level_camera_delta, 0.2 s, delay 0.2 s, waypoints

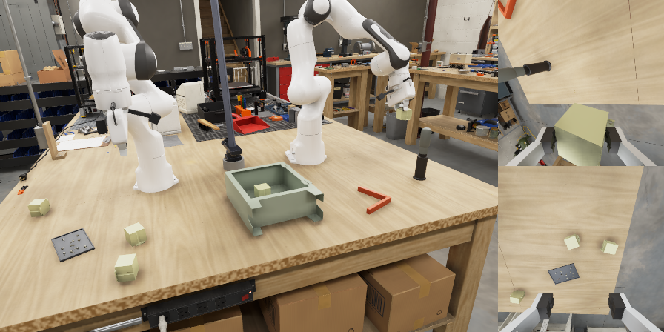R -352 263 845, 0 100 1, 33 1 -95, 62. L 682 360 1500, 0 91 -42, -2 42 91, 54. Camera 582, -2 37 93, 100 5 0

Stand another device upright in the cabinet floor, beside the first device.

R500500500500499501499 L503420470503512496495
